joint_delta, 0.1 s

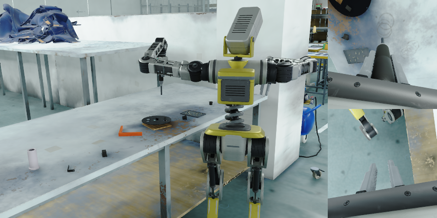R joints 89 35 -91 82 -67 97 -109, 434 -146 154, -39 16 -91, 39 92 0, 24. L joints 130 84 -109 90 -86 111 140, 362 508 274, 0 0 -100, 72 70 0, 31. Torso joints 359. Base. Camera -1712 -96 649, 93 27 -27, 27 -96 -3

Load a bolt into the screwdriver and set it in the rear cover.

R500490501493499501498500 L504512505503495509500469 B500500569
